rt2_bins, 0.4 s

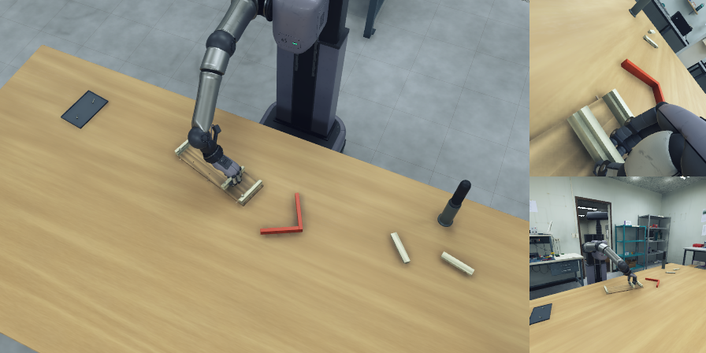R 603 18 30, -2 1 -100, 9 100 1, 10, tips 12 25 104, 17 49 105, 3 47 105, -10 44 102. Base. Camera 1409 532 1552, -48 -23 -85, -43 90 -1

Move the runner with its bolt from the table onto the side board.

0 128 128 124 128 128 128 255 128 128 128 128 128 128 128 128 128 128 128 128 128 128 128
